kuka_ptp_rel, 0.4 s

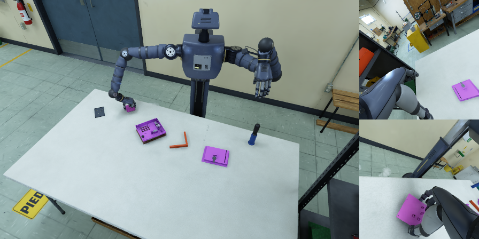R joints 29 88 -85 73 -47 70 22, 189 -570 780, 0 0 -100, -48 88 0, 46, tips 15 4 125, 15 85 126, 7 45 64, -10 42 57, -21 41 52. L joints 91 42 -38 92 63 -115 32, 554 287 1318, 0 0 -100, -100 0 0, 96, tips 15 12 123, 21 -106 124, 4 -106 125, -13 -107 122, -28 -104 102. Torso joints 742. Base. Camera 1526 -25 2042, -70 -7 -71, -10 100 0

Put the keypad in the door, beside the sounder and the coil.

R: PTP_REL {A1 0.34, A2 1.44, A3 0.46, A4 1.58, A5 -0.33, A6 0.46, A7 0.70}
R: GRIP(31.4)
L: PTP_REL {A1 -0.03, A2 0.06, A3 0.04, A4 0.06, A5 0.03, A6 0.00, A7 0.00}
